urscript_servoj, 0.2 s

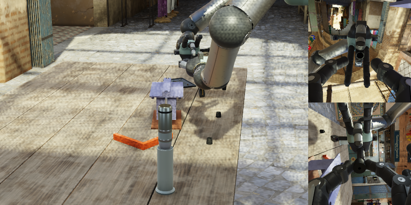R joints 44 50 -80 82 -40 65 16, 406 -100 198, -25 97 -1, 0 1 100, 13, tips 0 -17 144, 23 77 145, 0 14 146, -23 78 145. L joints 44 44 -108 104 28 20 -46, 393 -54 198, 26 -97 -1, 97 26 0, 34, tips 0 27 145, 23 -102 129, 0 -25 146, -23 -102 129. Torso joints 840. Camera 193 1647 568, 19 -94 -29, -98 -20 -1
servoj([0.7605, 0.8701, -1.3992, 1.4259, -0.6914, 1.1358, 0.2862]) # right
rq_move(229) # right
set_thumb([0.000, -0.017, 0.144]) # right
set_index([0.023, 0.077, 0.145]) # right
set_middle([0.000, 0.014, 0.146]) # right
set_ring([-0.023, 0.078, 0.145]) # right
servoj([0.7602, 0.7694, -1.8903, 1.8237, 0.4817, 0.3525, -0.8094]) # left
rq_move(187) # left
set_thumb([0.000, 0.027, 0.145]) # left
set_index([0.023, -0.102, 0.129]) # left
set_middle([0.000, -0.025, 0.146]) # left
set_ring([-0.023, -0.102, 0.129]) # left
set_torso([0.840])

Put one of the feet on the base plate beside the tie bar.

rq_move(254) # right
set_thumb([0.000, -0.009, 0.142]) # right
set_index([0.023, 0.078, 0.145]) # right
set_middle([0.000, 0.000, 0.140]) # right
servoj([0.7598, 0.7653, -1.8893, 1.8238, 0.4809, 0.3481, -0.8103]) # left
rq_move(186) # left
set_middle([0.000, -0.025, 0.147]) # left
set_ring([-0.023, -0.103, 0.129]) # left
